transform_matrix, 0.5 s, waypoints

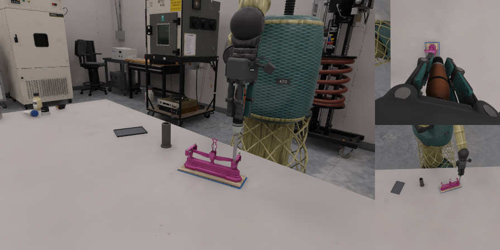R 675 -173 248, 0 0 -100, 84 -54 0, 28. Camera 1378 -160 429, -92 -22 -32, -24 97 3
matrix: 0.542 0.841 -0.001 0.675 0.841 -0.542 0.004 -0.173 0.003 -0.003 -1.000 0.248; gripper: 0.028

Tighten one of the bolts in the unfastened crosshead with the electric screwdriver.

matrix: 0.523 0.852 0.003 0.676 0.852 -0.523 0.003 -0.173 0.004 0.001 -1.000 0.245; gripper: 0.000
